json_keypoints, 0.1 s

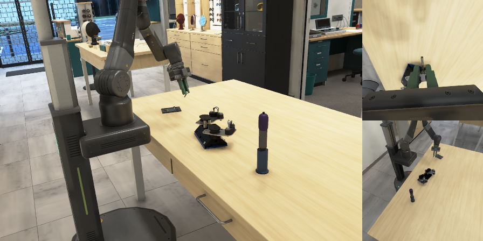R 456 91 169, 8 -38 -92, 97 24 -1, 13. Base. Camera -254 -1373 619, 39 85 -35, 90 -44 -7
{"arm": {"points": [445.5, 136.9, 279.7, 439.2, 87.3, 169.4, 471.8, 95.2, 169.0]}, "base": [0.0, 0.0, 0.000]}

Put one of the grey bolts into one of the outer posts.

{"arm": {"points": [439.9, 100.7, 273.9, 443.5, 35.2, 172.9, 463.3, 39.7, 172.7]}}
